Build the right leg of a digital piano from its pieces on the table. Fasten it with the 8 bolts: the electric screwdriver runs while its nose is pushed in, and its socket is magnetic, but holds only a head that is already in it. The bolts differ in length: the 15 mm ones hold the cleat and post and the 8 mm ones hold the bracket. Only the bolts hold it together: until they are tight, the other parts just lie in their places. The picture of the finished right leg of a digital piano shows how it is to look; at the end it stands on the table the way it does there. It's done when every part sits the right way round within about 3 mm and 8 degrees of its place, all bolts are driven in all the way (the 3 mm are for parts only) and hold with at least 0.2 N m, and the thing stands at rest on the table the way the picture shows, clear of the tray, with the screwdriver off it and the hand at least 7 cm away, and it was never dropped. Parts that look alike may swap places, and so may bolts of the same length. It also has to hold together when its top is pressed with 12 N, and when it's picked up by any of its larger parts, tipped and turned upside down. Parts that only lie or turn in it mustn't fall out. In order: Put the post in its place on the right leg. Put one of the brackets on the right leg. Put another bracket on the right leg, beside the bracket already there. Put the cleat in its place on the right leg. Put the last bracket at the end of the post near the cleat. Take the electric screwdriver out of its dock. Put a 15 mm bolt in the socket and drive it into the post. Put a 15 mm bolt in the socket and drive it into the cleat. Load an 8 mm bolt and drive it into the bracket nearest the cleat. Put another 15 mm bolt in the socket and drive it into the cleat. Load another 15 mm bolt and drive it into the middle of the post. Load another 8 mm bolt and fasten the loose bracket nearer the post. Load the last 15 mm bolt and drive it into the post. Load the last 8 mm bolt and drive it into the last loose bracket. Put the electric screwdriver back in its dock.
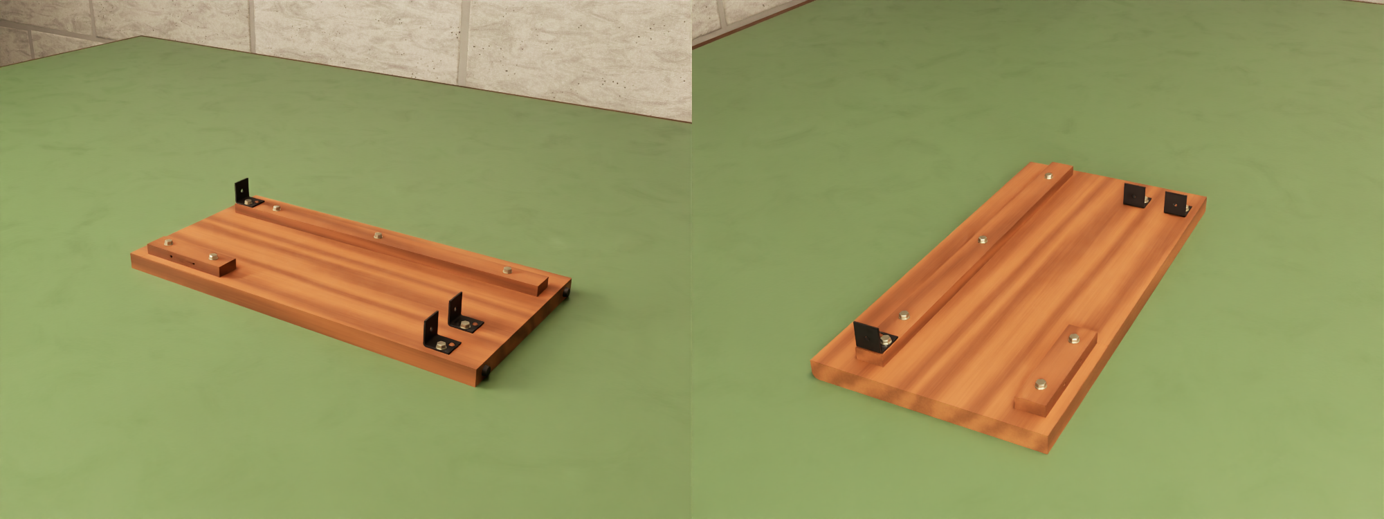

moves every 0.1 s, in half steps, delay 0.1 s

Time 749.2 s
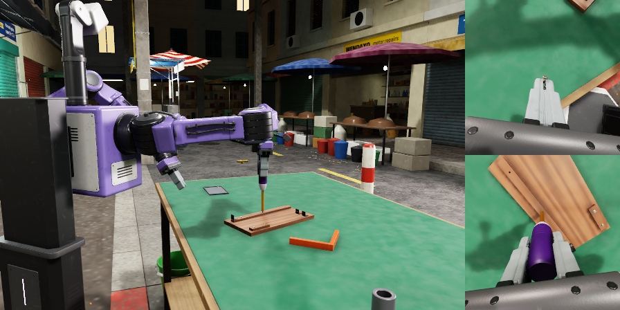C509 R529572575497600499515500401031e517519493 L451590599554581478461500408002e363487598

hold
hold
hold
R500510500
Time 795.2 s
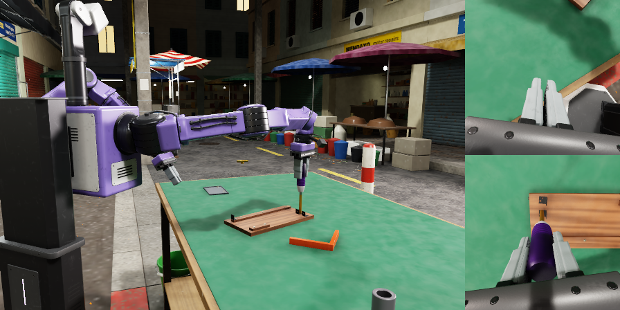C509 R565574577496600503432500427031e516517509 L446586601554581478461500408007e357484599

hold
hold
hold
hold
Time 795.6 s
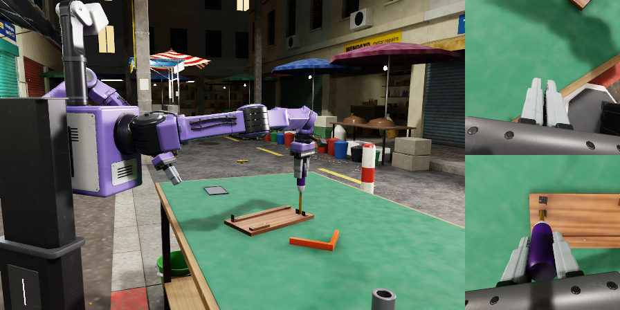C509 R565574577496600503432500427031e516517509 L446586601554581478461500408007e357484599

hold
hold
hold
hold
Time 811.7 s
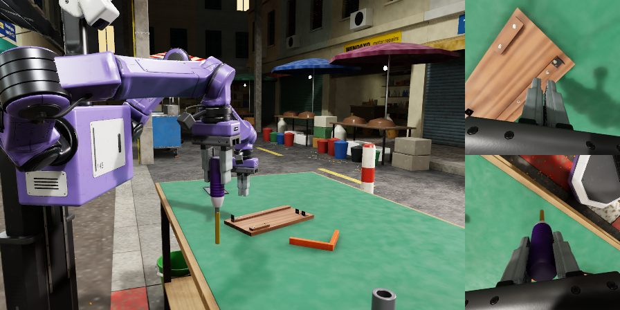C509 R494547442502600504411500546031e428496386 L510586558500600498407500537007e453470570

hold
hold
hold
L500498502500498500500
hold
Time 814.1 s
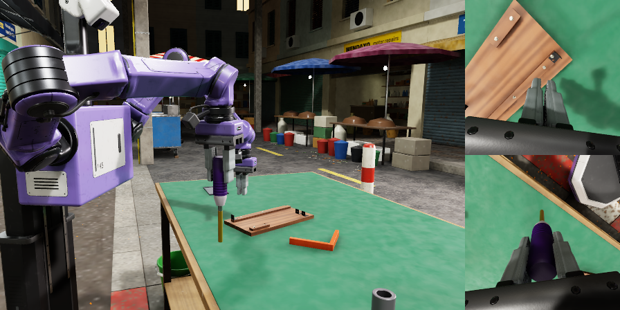C509 R495547443502600505411499545031e429495387 L509586559500600499407500536007e453470570

R493502554514500498500 L491506552
R489504584520500496500 L487508578
R488508614526500496500e524508514 L484512604
R486512632530500496500 L480514620
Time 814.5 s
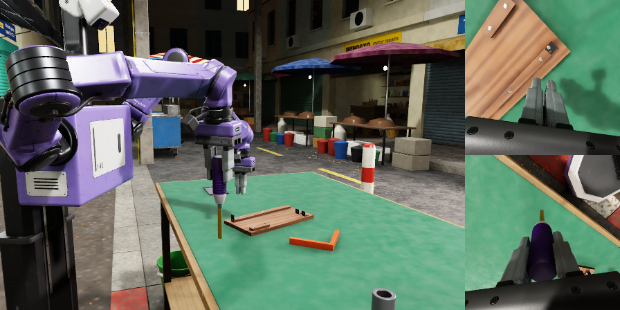C509 R494548452503599512411497545031e431495388 L508587568500600498407500536007e452470576

R486514640534500495500 L474514628500498500500
R486512638534500495500e536516523 L472510632
R488512636536500495500 L470510632
R488510634536500495500 L468512632e473516574
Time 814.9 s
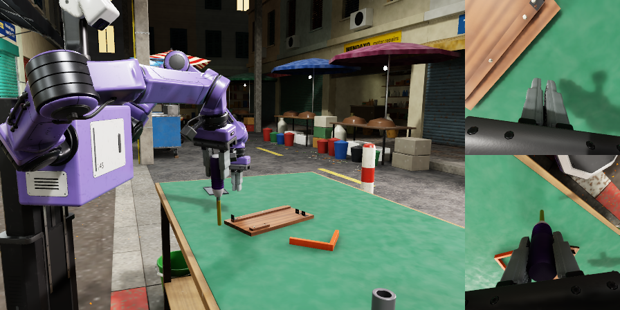C509 R492550475505595530411491544031e437498393 L504589589500600498406501535007e448471588

R486510636536500493500 L470516630
R484510638534500493500e543520535 L470520626
R482508640534500493500 L474520626502498502500
R484508638536500495500 L474520626
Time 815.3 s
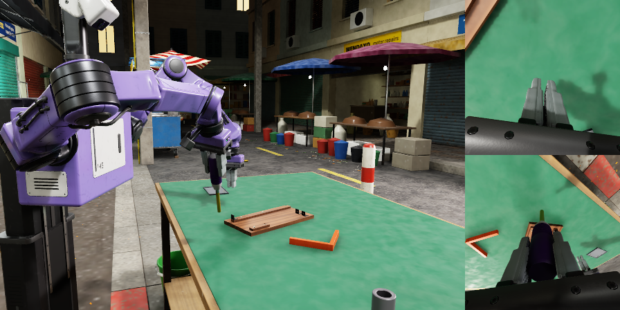C509 R490552494508589545411486542031e443499397 L499591608500600498406501535007e444474598

R486506628534500495500 L476516628e477534562
R488504616532500496500e541522545 L476512630
R489502590524500496500 L474512628
R491500562518500498500 L474512626
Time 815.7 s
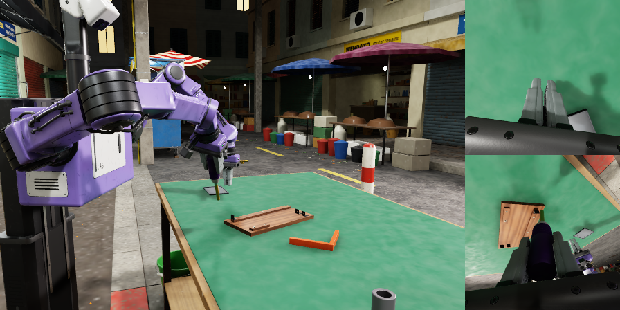C509 R487553518510578562410480539031e451503407 L495594632499600498406500534007e439481611

R494500532 L474514624
L474512624
L472508626502498500500e489548538
L472506628
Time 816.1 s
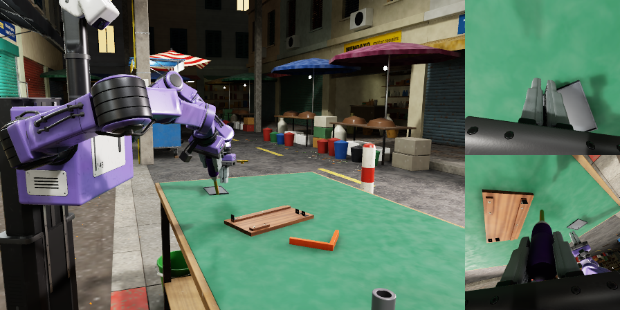C509 R486554524510574567410478538031e452504408 L490596653499600498406500534007e436489619

L474508632
L478512634
L482520630
L482524620
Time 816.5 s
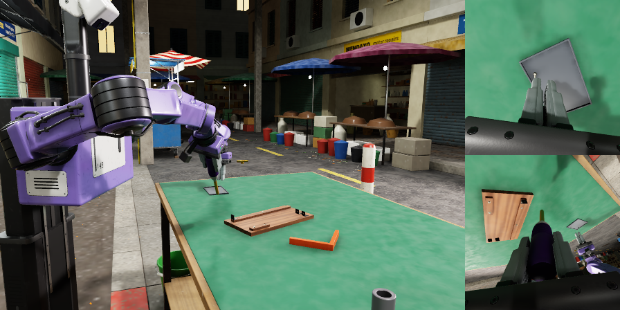C509 R486554524510574567410478538031e452504408 L486598674499600498406500534007e435502626

L483530598
R500498500 L487534576
L491534554
L495528534
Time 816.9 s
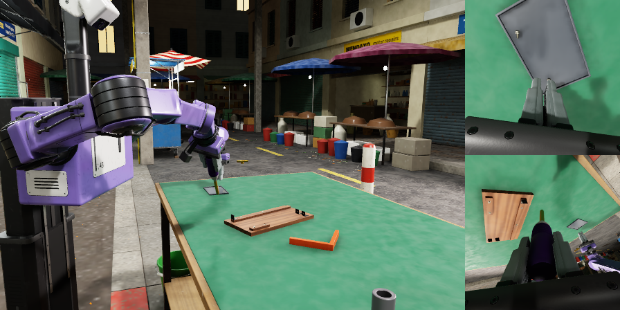C509 R486554524510574567410478538031e452504408 L484603690499600498406500534007e438519629

L496520520
R498498500502500500500 L498512508502500498500
hold
hold
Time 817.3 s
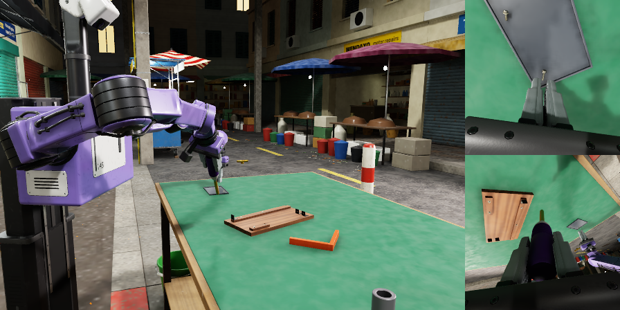C509 R486554524510574567410478538031e453504408 L483606694499600499406500534007e439523628

R500498498
hold
hold
hold
hold
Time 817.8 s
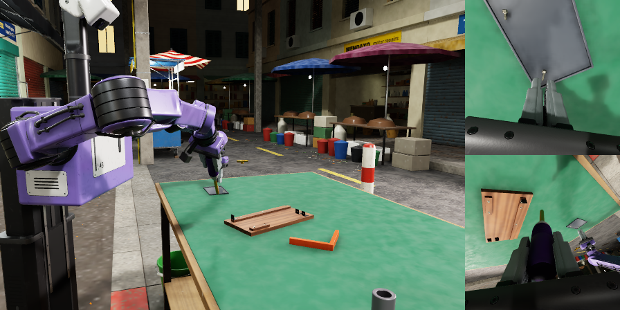C509 R486554524510574567410478538031e452504408 L483607694500600499406500534007e439523628

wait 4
L500500498500500500504
L498502496
L496504492
L494506490
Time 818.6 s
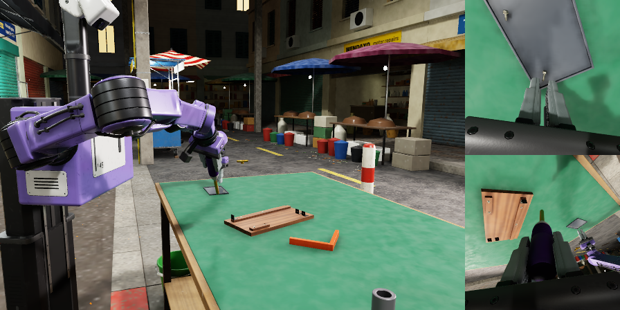C509 R486554524510574567410478538031e452504408 L483607693500600499406500534011e438522629

L494506488
L494506488500498500500
L494508488
L494508488
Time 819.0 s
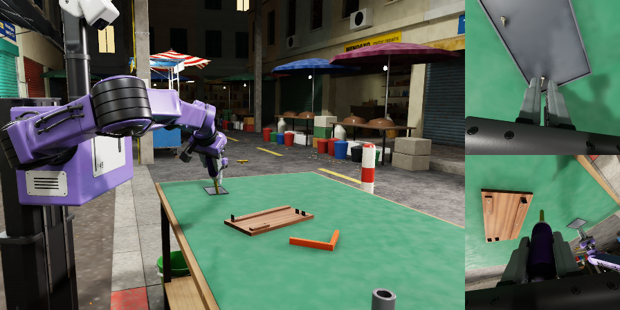C509 R486554524510574567410478538031e452504408 L482608691500600499406500533011e437520629

L494508488
L494508488e486492504
L496508488
L496510490
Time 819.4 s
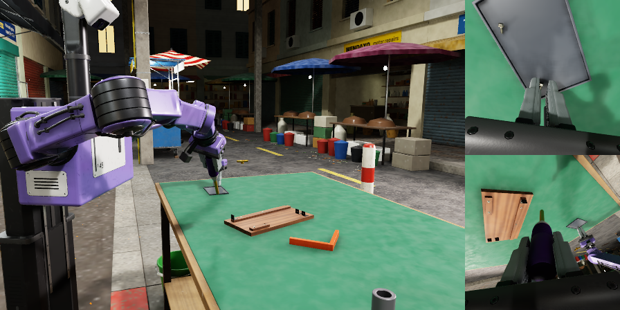C509 R486554524510574567410478538031e452505408 L481609690500600499406500533011e436518630

L498510496
L498512498
L500512500
L500510498
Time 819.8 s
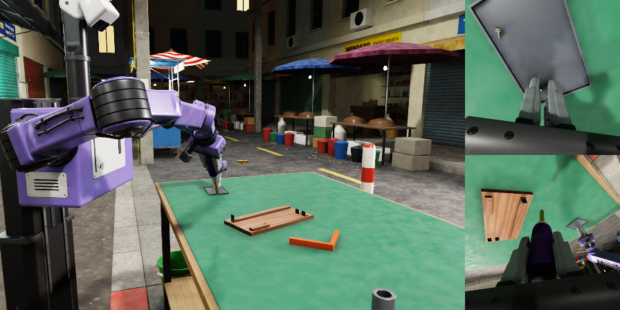C509 R486554524510574567410478538031e452505408 L481612689499600499406500533011e435519630

L500506500
L500504498
hold
hold
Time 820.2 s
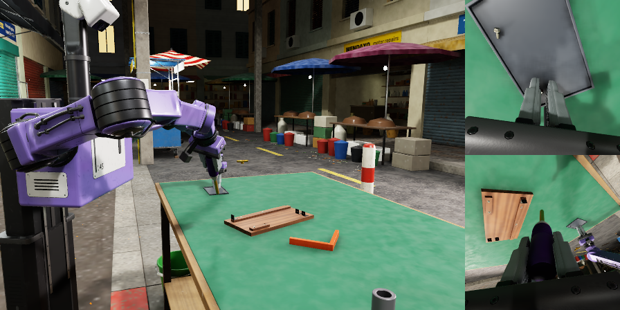C509 R486554524510574567410478538031e452505408 L481612689500600499406500533011e435520630

L500500500500500500495
hold
hold
hold
hold
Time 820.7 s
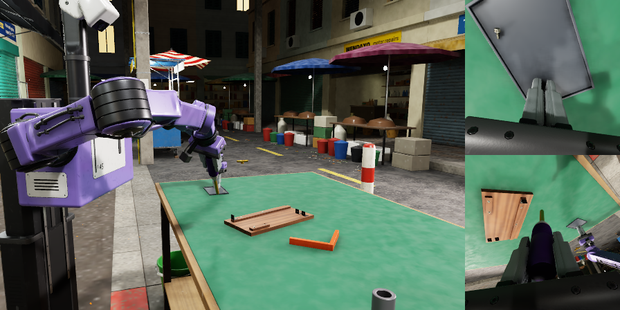C509 R486554524510574567410478538031e452505408 L481612689500600499406500533006e435520630

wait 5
L500500498
hold
L498498494
L498498488
L498498486
L496498484
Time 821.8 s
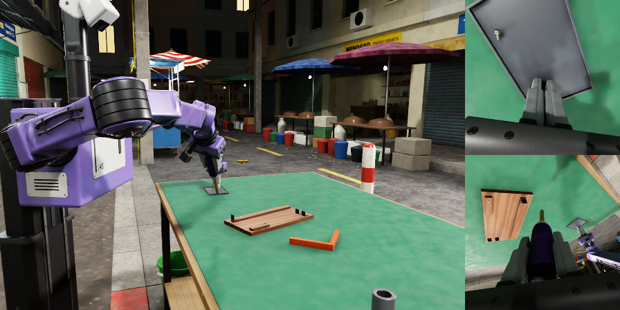C509 R486554524510574567410478538031e452505408 L481612688500600499406500533006e435518630

L496500486
L494500486
L496500486
L496498486
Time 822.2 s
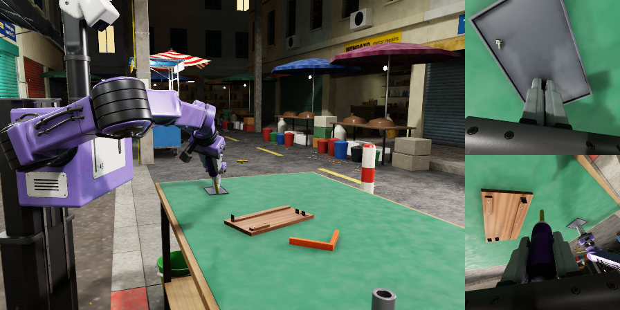C509 R486554524510574567410478538031e452505408 L480612686500600499406500533006e434516630

L498498488
L498498490
hold
hold
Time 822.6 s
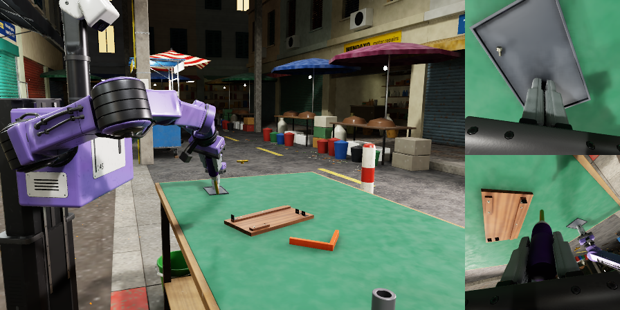C509 R486554524510574567410478538031e452505408 L480612684500600499406500533006e434513629

hold
hold
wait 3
L498500498500500500506
hold
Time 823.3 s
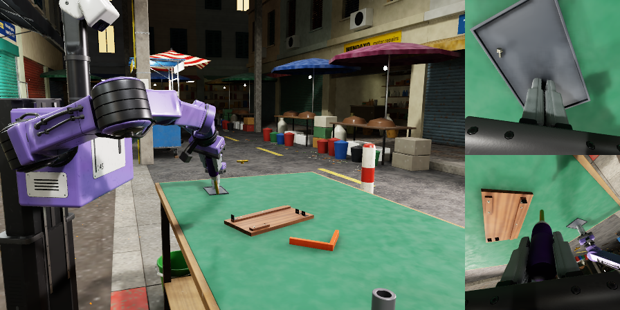C509 R486554524510574567410478538031e452505408 L480612684499600499406500533012e434513629

hold
L500498500
hold
L500494502
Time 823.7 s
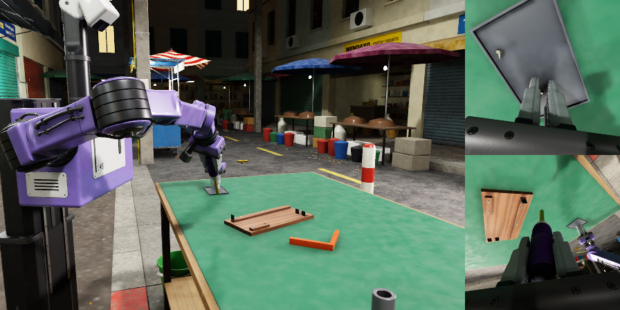C509 R486554524510574567410478538031e452505408 L480612683499600499406500533012e434513629

L502488504
L504478506
L504472512
L506468516
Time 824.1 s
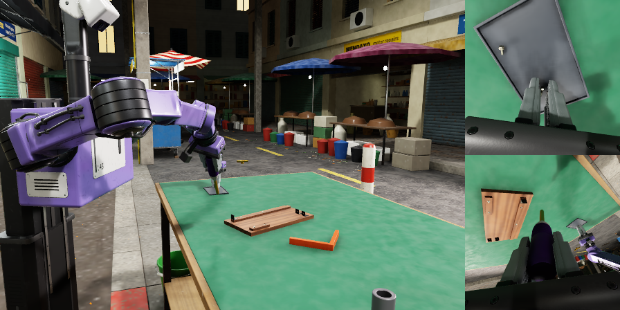C509 R486554524510574567410478538031e452505408 L480610684500600499406500533012e434512629

L508472522500500498503
L508482522
L506492520500500498494
hold
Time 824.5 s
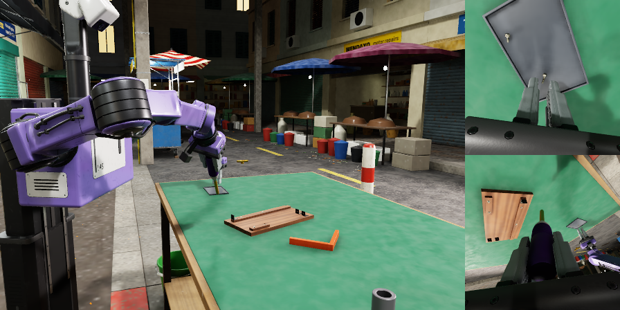C509 R486554524510574567410478538031e452505408 L481606687500600499406501533011e434513629

hold
L500498502
hold
L500498500
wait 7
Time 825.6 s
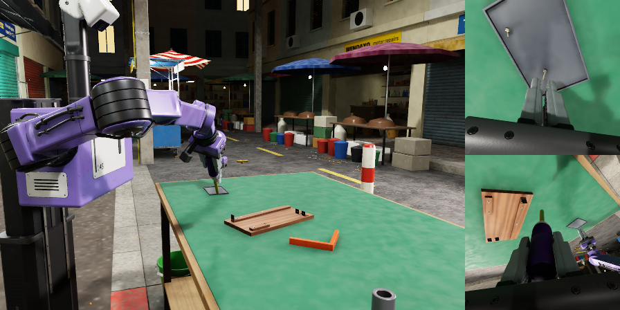C509 R486554524510574567410478538031e452505408 L482606689501600499406501533009e434515630

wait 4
L500502500
L498506500500502500500
L498514500500504502500
L498522500500506502500
L498530500500506502500
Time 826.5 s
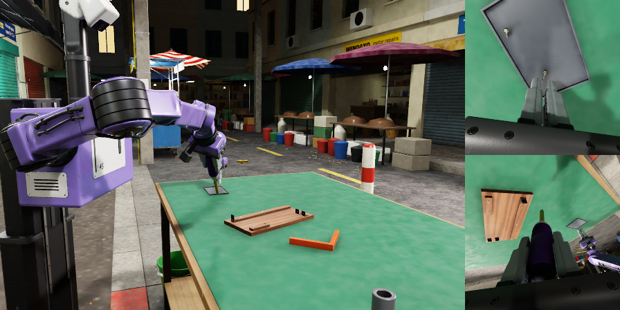C509 R486554524510574567410478538031e452505408 L482608689500600499406500535009e435516630

L498530500
L500524500
L500514502500502500500
L500508500
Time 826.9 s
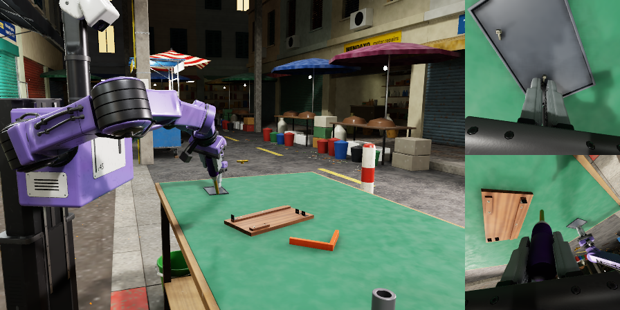C509 R486554524510574567410478538031e452505408 L482612689499600499407500536009e436520630

hold
hold
hold
L500502500500500500503
L500502500500500500503
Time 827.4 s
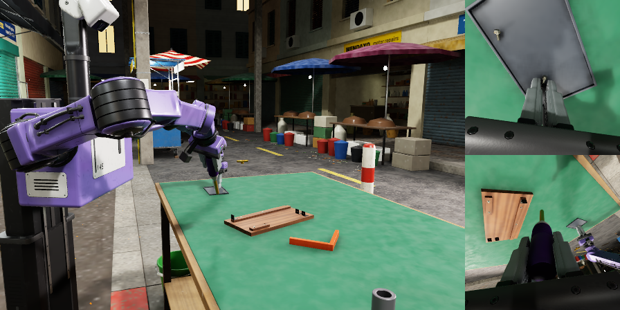C509 R486554524510573567410478538031e452505408 L481612689499600499407500537009e436520630

L500502500500500500496
hold
L500502500
hold
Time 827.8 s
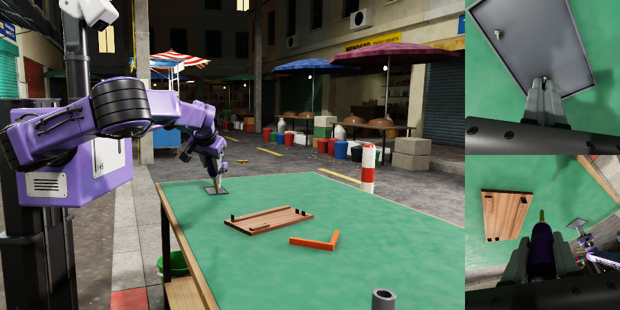C509 R486554524510573567410478538031e452505408 L482612689499600499407500537004e436520629

L500502500500500500495
hold
hold
hold
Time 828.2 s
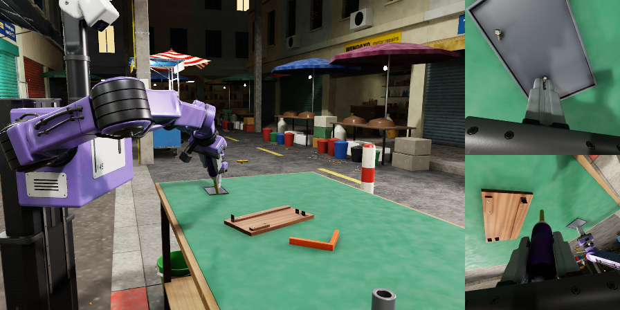C509 R486554524510573567410478538031e452505408 L482612689499600499407500537002e436520629

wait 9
L498498500
L500492502
L500480500
L502460494e482470504
L504446478
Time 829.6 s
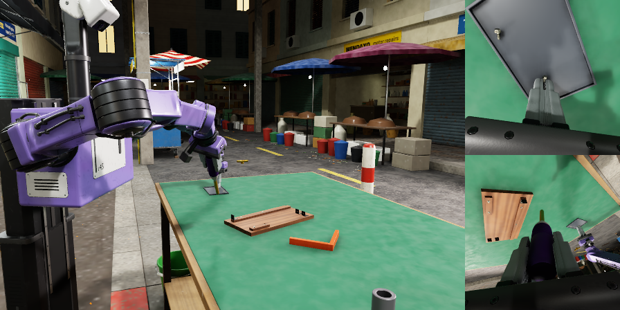C509 R486554524510574567410478538031e452505408 L482611689499600499407500537002e435518630

L503438456
L505440430496500500500
L501450404492498502500e503394466
L500462384486494502500e517398454
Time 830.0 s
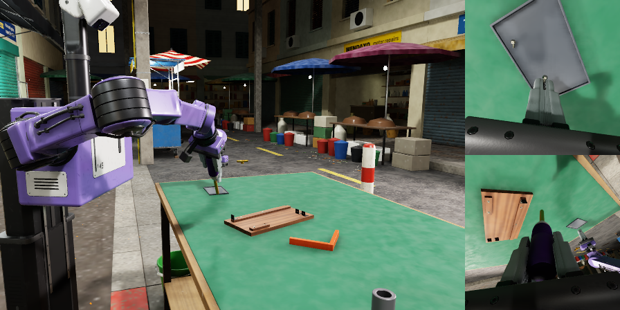C509 R486554524510574567410478538031e452505408 L483603683500600499407500537002e433508629

L500474370482492504500
L502482362478492504500e521426452
L502486358476492504500
L502488358474492504500
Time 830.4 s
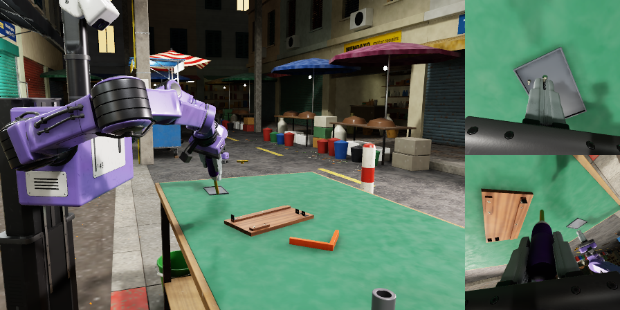C509 R486554524510574567410478538031e452505408 L483597664499600491406502534002e435493622

L502490360474492504500e509458466
L504492360474492506500e517464462
L506496360474492506500
L508498360474492506500
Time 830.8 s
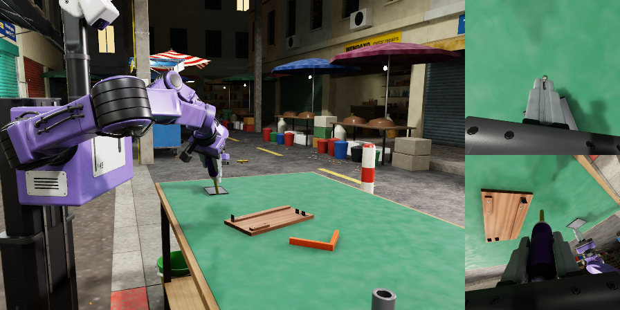C509 R486554524510574567410478538031e452504408 L484595638497597476404504528002e438483614

L510496358474494506500
L508492356476494506500
L508490354476494506500
L506490352476492506500
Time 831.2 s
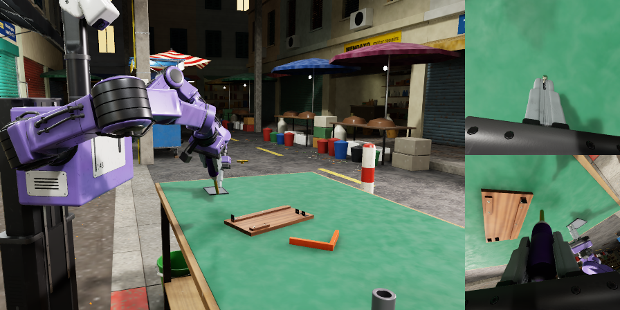C509 R486554524510574567410478538031e452504408 L486594615495593463403504524002e439480610

L506490354474492506500
L506488356474492506500
L506488358474494506500
L506490358474494506500
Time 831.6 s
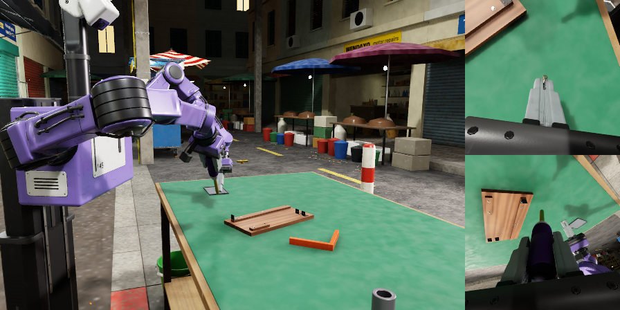C509 R486554524510574567410478538031e452504408 L487593592494587451402504519002e440478607

L506490358474494508500
L506492360476494508500
L504490368478494508500
L502492384480494506500
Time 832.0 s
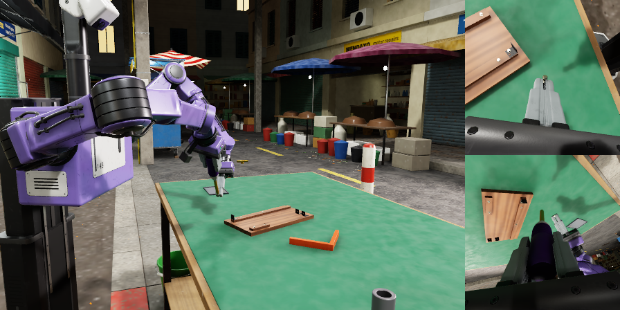C509 R486554524510574567410478538031e452504408 L488591572492580441401502515002e443479606

L499492412484496504500
L497496438488496502500
hold
hold
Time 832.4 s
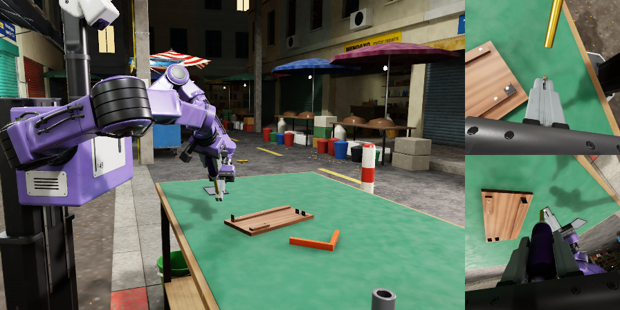C509 R486554524510574567410478538031e452504408 L488590555492574433401500513002e446481606

hold
hold
L500500498
hold
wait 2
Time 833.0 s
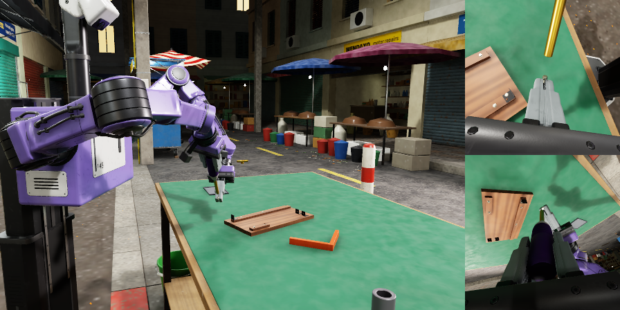C509 R486554524510574567410478538031e452504408 L488590554492573433401501512002e446482606

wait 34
R500502504
R502508508
R502516516
R500524522
R498524522
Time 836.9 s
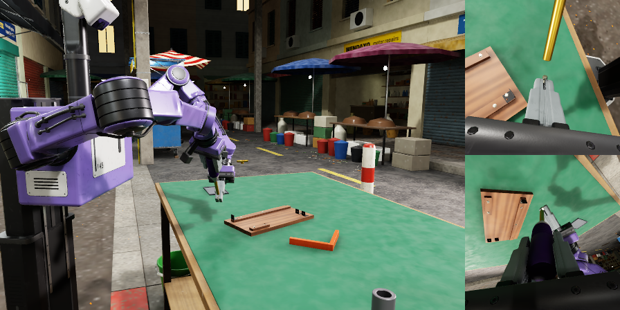C509 R487555526510574567410478538031e454505410 L488590554492574433401501512002e446482606

R496518516
R498510510 L498498500
R498504506
R500500504498480480500
